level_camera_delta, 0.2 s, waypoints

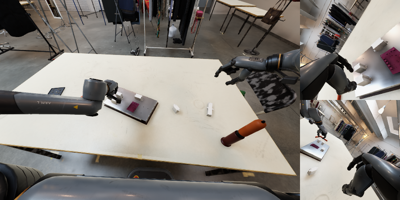R 345 296 379, -25 94 23, -70 -34 63, 27, tips 16 16 123, 26 76 125, 6 43 74, -13 40 67. L -221 431 397, -29 94 17, -19 12 -97, 16, tips 17 -24 123, 25 -68 125, 6 -44 75, -13 -41 66. Base. Camera 539, 0 77 64, 100 0 0

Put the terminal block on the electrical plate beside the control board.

R501504500500500500495t501505500i500496500m500500500r500500499 L498497503501498499501t500500500i500501500m500500500r500500500 B500500500
